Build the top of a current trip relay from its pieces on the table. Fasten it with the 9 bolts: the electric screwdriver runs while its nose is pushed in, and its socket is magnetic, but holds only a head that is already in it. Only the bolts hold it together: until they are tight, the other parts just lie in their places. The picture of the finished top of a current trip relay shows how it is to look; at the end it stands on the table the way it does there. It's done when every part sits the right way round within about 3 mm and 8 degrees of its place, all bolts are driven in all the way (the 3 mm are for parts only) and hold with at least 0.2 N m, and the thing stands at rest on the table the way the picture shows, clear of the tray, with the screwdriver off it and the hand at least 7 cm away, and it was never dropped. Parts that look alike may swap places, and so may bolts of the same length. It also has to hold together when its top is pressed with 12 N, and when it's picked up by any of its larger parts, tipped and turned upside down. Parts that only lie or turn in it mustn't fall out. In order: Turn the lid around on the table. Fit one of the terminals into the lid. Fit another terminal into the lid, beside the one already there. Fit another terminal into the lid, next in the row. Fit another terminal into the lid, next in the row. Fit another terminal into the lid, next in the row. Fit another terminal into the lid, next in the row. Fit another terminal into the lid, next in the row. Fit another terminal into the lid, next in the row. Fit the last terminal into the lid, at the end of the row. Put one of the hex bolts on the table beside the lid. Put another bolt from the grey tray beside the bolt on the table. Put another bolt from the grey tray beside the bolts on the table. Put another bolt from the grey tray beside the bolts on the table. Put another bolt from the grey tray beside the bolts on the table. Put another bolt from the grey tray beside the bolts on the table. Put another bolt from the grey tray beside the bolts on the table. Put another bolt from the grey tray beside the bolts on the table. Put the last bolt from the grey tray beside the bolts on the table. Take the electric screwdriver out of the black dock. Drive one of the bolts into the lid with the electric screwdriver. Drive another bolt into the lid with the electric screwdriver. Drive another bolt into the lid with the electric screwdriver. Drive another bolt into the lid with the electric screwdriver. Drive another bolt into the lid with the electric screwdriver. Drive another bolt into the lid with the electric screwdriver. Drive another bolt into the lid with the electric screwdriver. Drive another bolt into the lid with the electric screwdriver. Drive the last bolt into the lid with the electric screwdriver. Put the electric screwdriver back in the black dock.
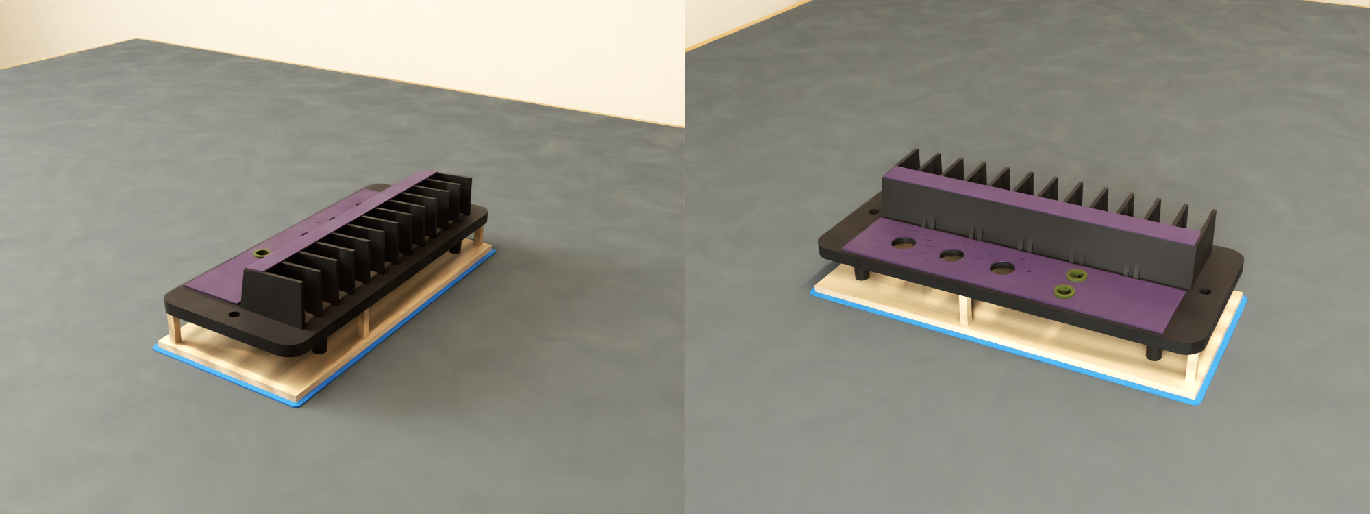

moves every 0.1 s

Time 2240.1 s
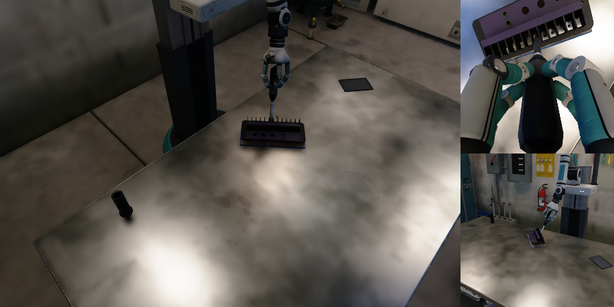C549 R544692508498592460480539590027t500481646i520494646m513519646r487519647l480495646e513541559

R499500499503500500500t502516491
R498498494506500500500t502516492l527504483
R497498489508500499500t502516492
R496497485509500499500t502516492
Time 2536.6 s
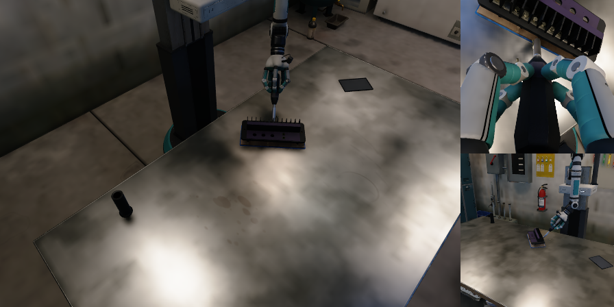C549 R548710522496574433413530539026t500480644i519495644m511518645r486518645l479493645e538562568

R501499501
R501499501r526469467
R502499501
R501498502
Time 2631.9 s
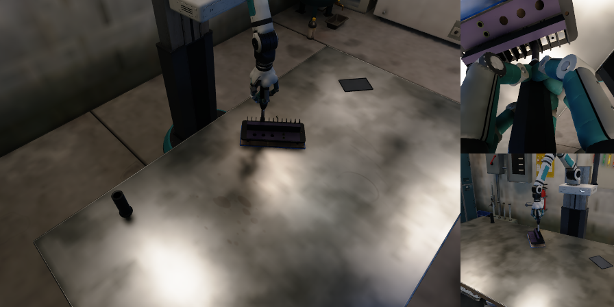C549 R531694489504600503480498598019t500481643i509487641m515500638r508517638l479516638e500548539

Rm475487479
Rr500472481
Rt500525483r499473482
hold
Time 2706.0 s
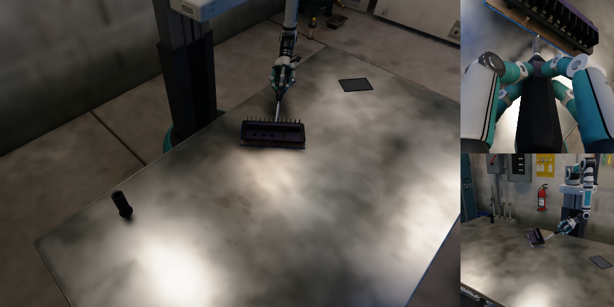C549 R556717534483555418410525536026t500479644i520493645m512516645r488517645l479493645e552582587

R497500499t501526482
R498500499t501526482
Rt501526482
Rt501526482
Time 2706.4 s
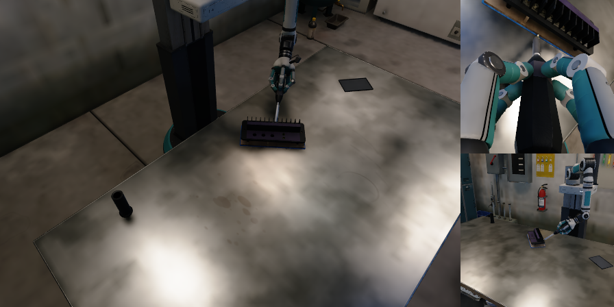C549 R555718533483555418410525536026t500479644i520493645m512516645r488517645l479493645e552582586

Rt501526482
Rt501526482
Rt501526482
Rt501526482
Rt501526482
Rt501526482
Rt501526482
Rt501526482
Rt501526482
Rt501526482
Rt501526482
Rt501526482
Rt501526481
Rt501526481
Rt501526481
Rt501526482
Rt501526482m474473472
Rt501526482
Rt501526482
Rt501526482
Rt501526482l541506466
Rt501526482
Rt501526482
R498498499t501526482
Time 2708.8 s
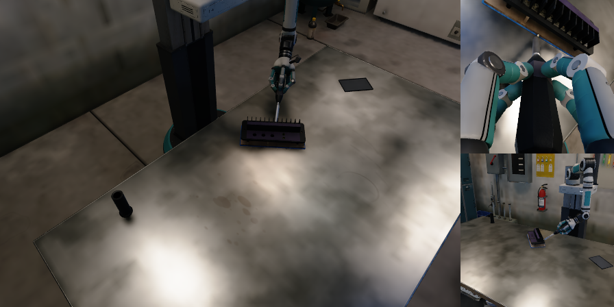C549 R555718533483555418410525536026t500479644i520493645m512517645r487517645l479493645e552582586

Rt501526482
R498499499t501526482
R499500499t501526482
R499500499t501526482
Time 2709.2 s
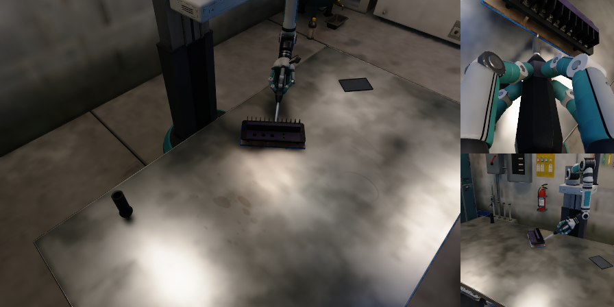C549 R555718533483555418410525536026t500479644i520493645m512517645r487517645l479493645e552582586

R499500499t501526482
R498499498t501526482
Rt501526482i460508468
R498499497t501526482
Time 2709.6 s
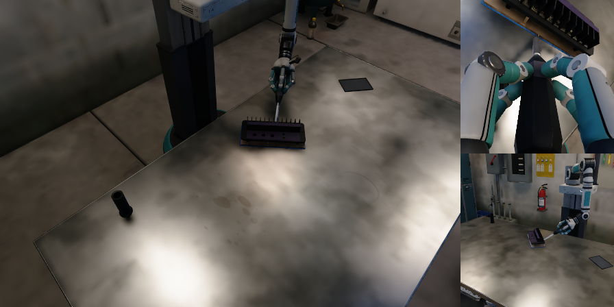C549 R555718533483555418410525536026t500479644i520493645m512517645r487517645l479493645e552583586

R498500497t501526482i460508467
Rt501526482
R497500498t501526482r527472469
Rt501526482
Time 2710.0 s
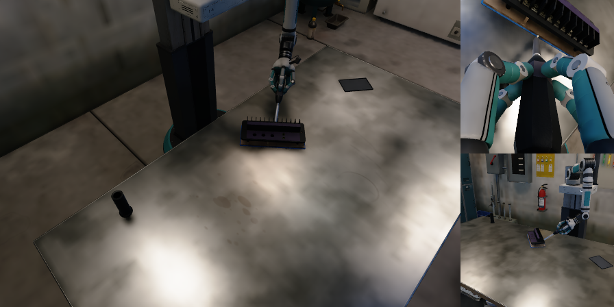C549 R555718532483555418410525536026t500479644i520493645m512517645r487517645l479493645e552583585

Rt501526482
Rt501526482
Rt501526482
R498500498500500500500t501526482
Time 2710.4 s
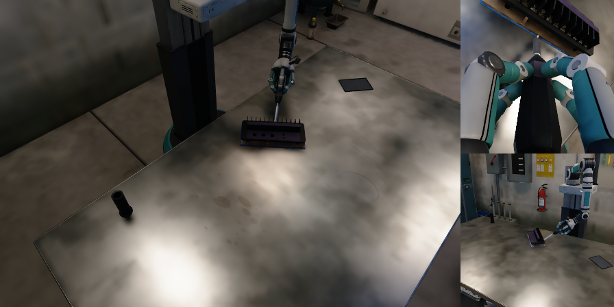C549 R555718532483555418410525536026t500479644i520493645m512517645r487517645l479493645e552583585

Rt501526482m475472472
Rt501526482
Rt501526482
Rt501526482
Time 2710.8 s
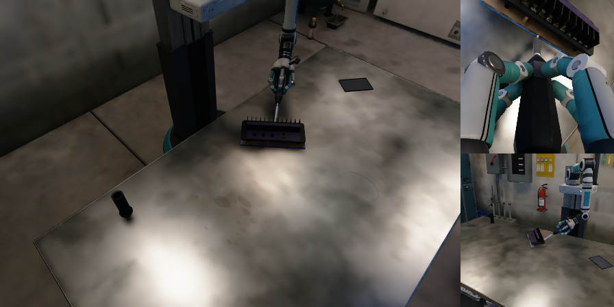C549 R555718532483555418410525536026t500479644i520493645m512517645r487517645l479493645e552583585

Rt501526482
Rt501526482
Rt501526482
Rt501526482i460507467
Rt501526482
Rt501526482
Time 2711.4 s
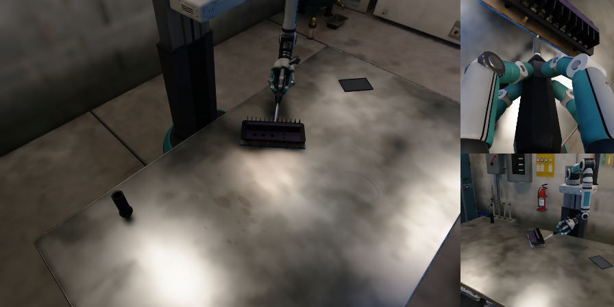C549 R555719532483555418410525536026t500479644i520493645m512517645r487517645l479493645e552583585

Rt501526482
Rt501526482
Rt501526482
Rt501526482
Rt501526482
Rt501526482
Rt501526482
Rt501526482
Rt501526482
Rt501526482
Rt501526482
Rt501526482
Rt501526482
Rt501526482m476472472
Rt501526483r528473470
Rt501526482i460507468
Rt501526482
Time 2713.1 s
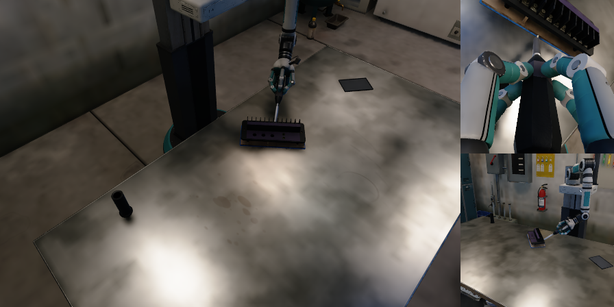C549 R555719532483555418410525536026t500479644i520493645m512516645r487517645l479493645e552583585

Rt501526482
Rt501526482m475472472
Rt501526482i461508468
Rt501526482
Rt501526482
Rt501526482i460508468
Rt501526482
Rt501526482
Rt501526482
Rt501526482
Rt501526482r527472470
Rt501526482
Rt501526482
R499498499t501526482
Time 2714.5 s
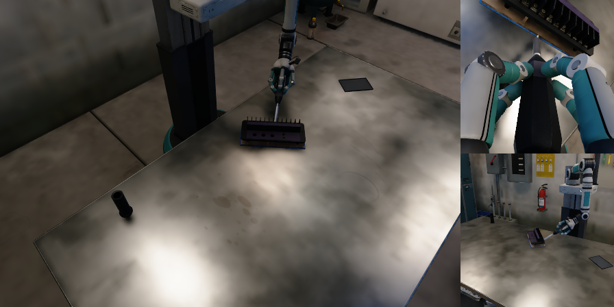C549 R555719532483555418410525536026t500479644i520493645m512516645r488517645l479493645e552583585

R499498499501500500500t501526482
R499498499502500500500t501526482
R499498500503500500500t501526482
R498498500503500499500t501526482
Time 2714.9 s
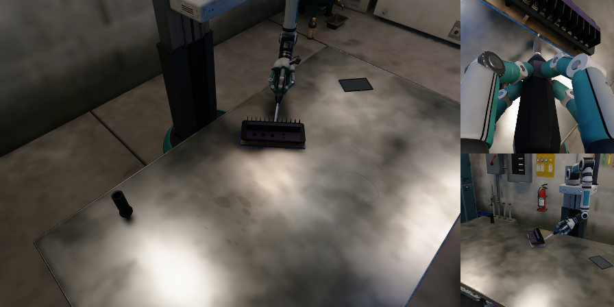C549 R555718532483558420410524537026t500479644i520493645m512516645r487517645l479493645e552582584

R499498499502500499500t501526482i461508468
R499499499502500499500t501526483
Rt501526483
R499499499t501526483
R499499498t501526482i461507469
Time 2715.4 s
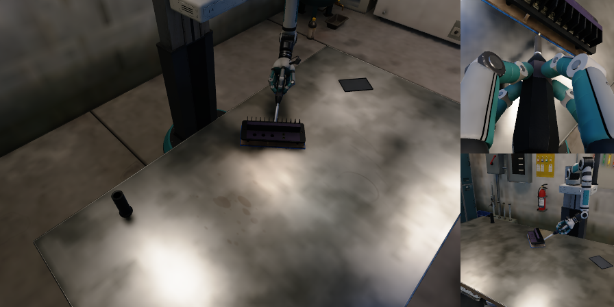C549 R555718532483559421410524537026t500479644i520493645m512516645r487517645l479493645e551580583

Rt501526482
Rt501526482l541506465
R499500498t501526483
R498500498500500500500t501526483
R498500498499500500500t501526482
R498500499498500500500t501526482
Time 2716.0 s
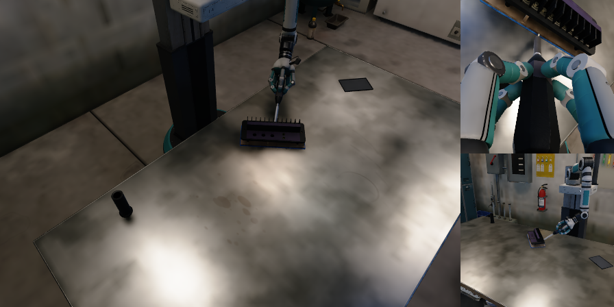C549 R555718531483558420410524537026t500479644i520493645m512516645r487517645l479493645e551581583

R499500499498500500500t501526482
R499500499498500501500t501526482
R499500499498500501500t501526482
R498500499498500500500t501526482
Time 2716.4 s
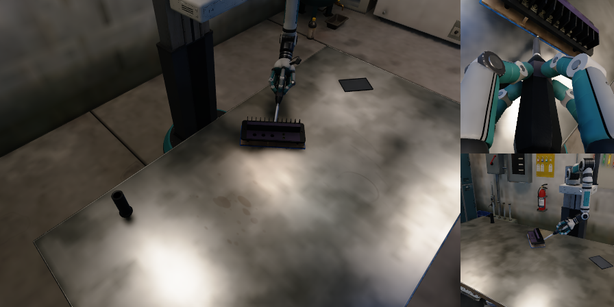C549 R555718532482555419410524536026t500479644i520493645m512516645r488517645l479493645e552583585

R498500499498500500500t501526482
R498499499497500500500t501526482
R498499499497500500500t501526482
R498500499497500500500t501526482i460508467
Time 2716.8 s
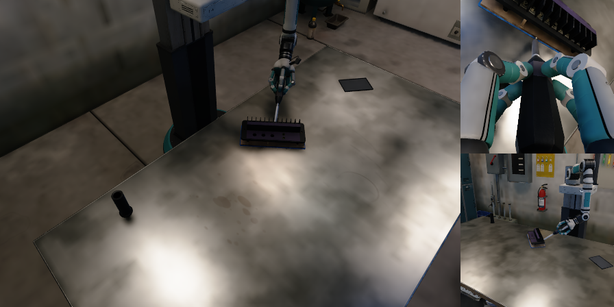C549 R555718532482553417410525536026t500479644i521493645m513516645r488517645l479493645e552584585

R499500500t501526482l540506466
R499500500497500501500t501526482m474473472r526473471
Rt501527482
Rt501527482
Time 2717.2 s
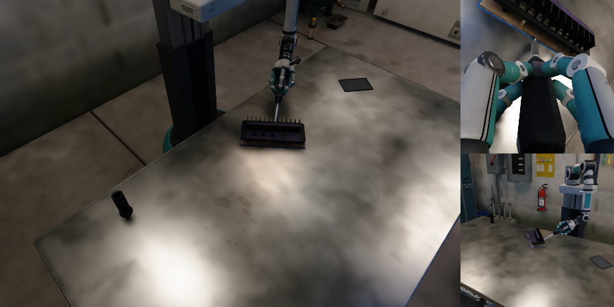C549 R555719532481550415410525535026t500479644i521493645m513516645r488517644l479493644e553586587

R499499499t501527482
Rt501527482
Rt501527482
Rt501527482
Rt501527482i459508466l540505467
Rt501527482
Rt501527482i460508466r526473472
Rt501527482
Rt501527482
Rt501527482
Rt501527482
Rt501527482i459508466r525473472
Rt501527482
Rt501527482
Rt501527482
Rt501527482
Rt501527482
Rt501527482
Rt501527482
Rt501527482
Rt501527482
Rt501527482r525473473
Rt501527482
Rt501527482
Rt501527482i459509465
Rt501527482l540505468
Rt501527482m474473472
Rt501527482
Rt501527482
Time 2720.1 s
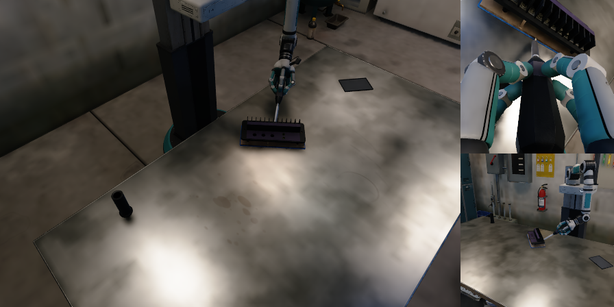C549 R555719532481550415410525535026t500479644i521493645m512516645r488517645l479493644e553586587

Rt501527482
Rt501527482
Rt501527482
Rt501527482
Rt501527481
Rt501527481
Rt501527481
Rt501527481
Rt501527481
Rt501527481i459508464
Rt501527481
Rt501527481
Rt501527481i459508465
Rt501527481
Rt501527481r525474474
Rt501527481
Rt501527481
R498499499498500500500t501527481i459508464
Rt501527481
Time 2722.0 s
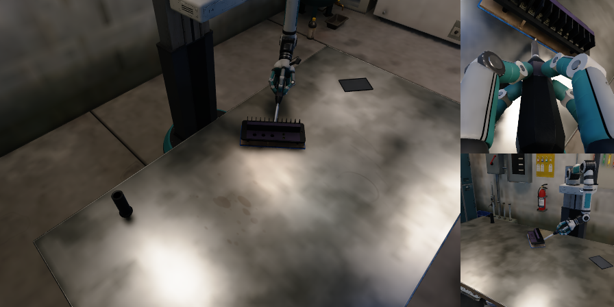C549 R555719532481550415410526535026t500479644i521493645m512516645r488517645l479493644e553587587

R499499499498499500500t501527481
Rt501527481
Rt501527481
Rt501527481
Rt501527481
Rt501527481l540505469
Rt501527481
Rt501527481
Rt501527481
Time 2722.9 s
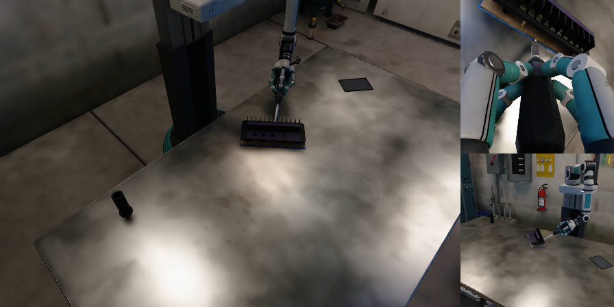C549 R555719532482549415410526534026t500479644i521493645m512516645r488517645l479493644e553587587

Rt501528481
Rt501528481
Rt501528481
Rt501528481
Rt501528481r525474475
Rt501528481
Rt501528481
Rt501528481i459509463
Rt501528481
Rt501528481
Rt501528481
Rt501528481
Rt501528481
Rt501528481
Rt502528481
Rt502528480
Rt502528480
Rt502528480
Rt502528480
Rt502528481i458508463
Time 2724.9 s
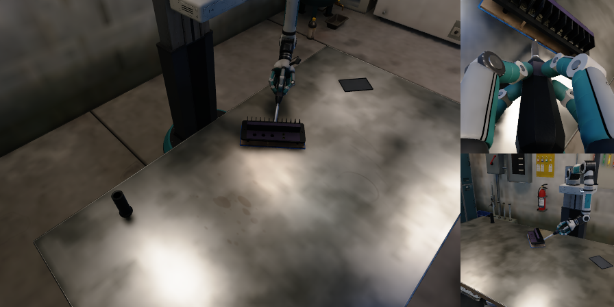C549 R555719532482549415410526534026t500479644i521493645m512516645r487517645l479493644e553587587

Rt502528481
Rt502528480
Rt502528480i459508463
Rt502528480
Rt502528480
Rt502528481
Rt502528481
Rt502528481r524475476l539504470
Rt502528481
Rt502528481
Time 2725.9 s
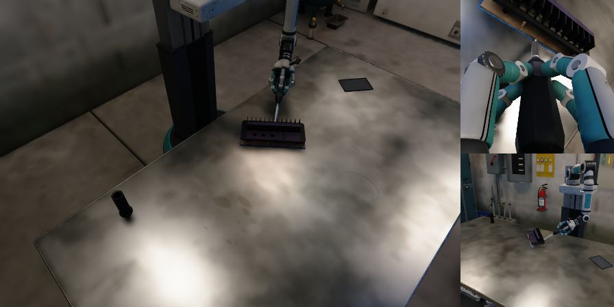C549 R555719532482549415410526534026t500479644i520493645m512516645r487517645l479492645e553587587

Rt502528481i458509462r525475476
Rt502528481l539505470
Rt502528481
Rt501528481
Rt501528481
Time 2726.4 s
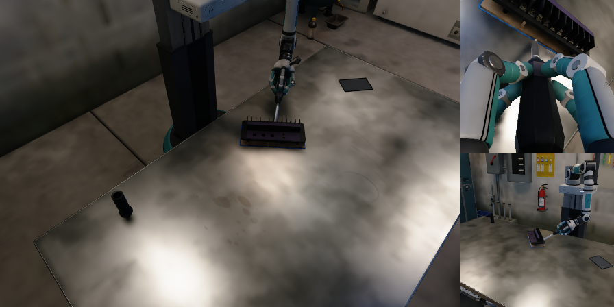C549 R555719532482549415410526534026t500479644i520493645m512517645r487517645l479492645e553587587

Rt501528481
Rt501528480i458508461
Rt501528480
R498499499500500500500t501528481l539506470
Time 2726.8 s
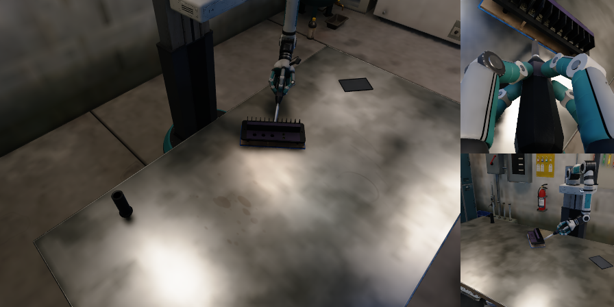C549 R555719532482549415410526534026t500479644i520493645m512517645r487517645l479492645e553587587

R498498499501500499500t501528480i459508463m476472472
R498496498503500499500t501528480r526475475
R499494497505500499500t501528481
R498494497506500498500t501528481
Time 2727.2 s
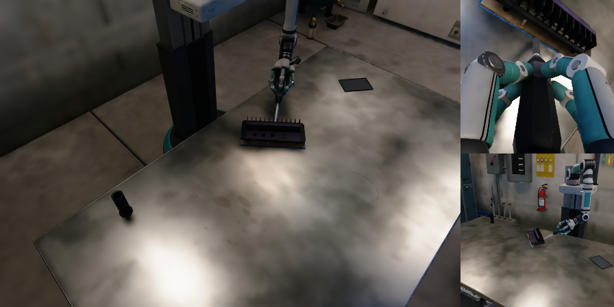C549 R555718532482553417410525536026t500479644i520493644m511517645r486517645l479492645e552584585

R498496498506500498500t501528480
R498497499505500499500t501528480i459507464r527475474
R499497499504500499500t501528481i460507465m477471472l540507469
R499497499504500499500t501527481
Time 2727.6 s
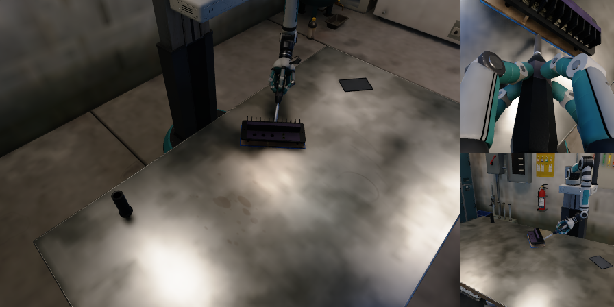C549 R555717531483560422410524537026t500479644i519493644m510517645r486517646l478492645e551579583

R500498499503500499500t501527481r528475473l540507468
R501499499502500499500t501527481i460507466
R502500499t501527481
R500500500t501527481l540508468
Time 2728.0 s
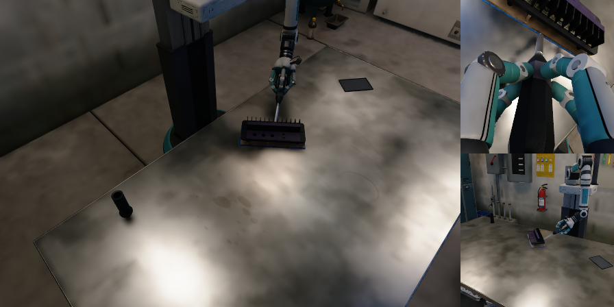C549 R556717531483562423411523538026t500479644i519493644m510517645r486517646l478492645e550578582

R496499500t501527481m478471472
R494500501t501527481
R494501502499500500500t501527481i461507467m478470472r529475472
R496502502t501527481
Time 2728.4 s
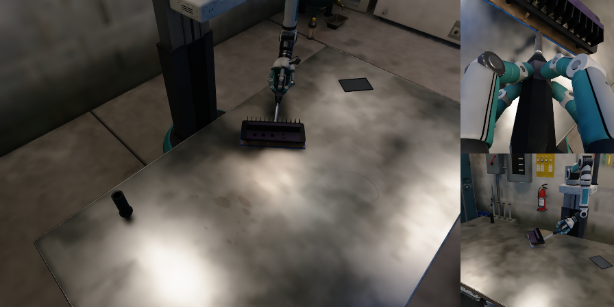C549 R554718531483561423411523538026t500480644i519493644m510517645r486517646l478492645e550579582

R500502501498500500500t501527481
R503502501t501527482l540508467
R503502500498500501500t501527481m479470472
R502501499t501527481
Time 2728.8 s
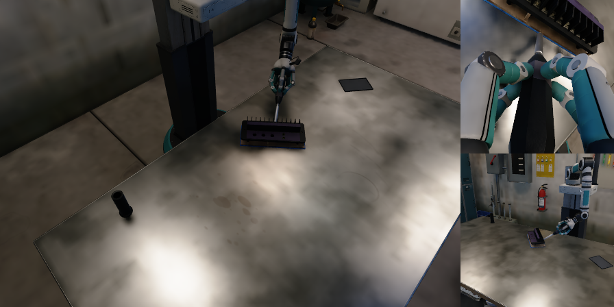C549 R555719532483558421410524537026t500479644i519493644m511517645r486517646l478492645e551582584

R499501500498500500500t501527481
R497501501t501527481l540509467
R497501501498499500500i461506468
R498500500r529474471
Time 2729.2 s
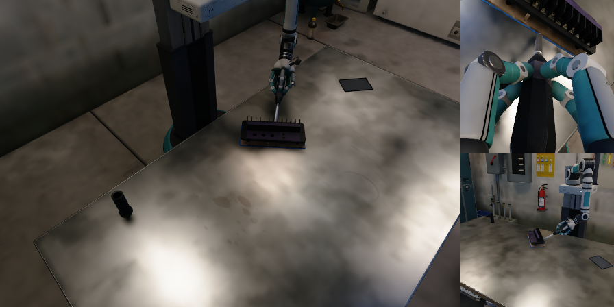C549 R555720532482556419410525536026t500479644i519493644m511517645r486517646l478493645e552584585

hold
Ri461507468l541508467
Rt501527482
hold
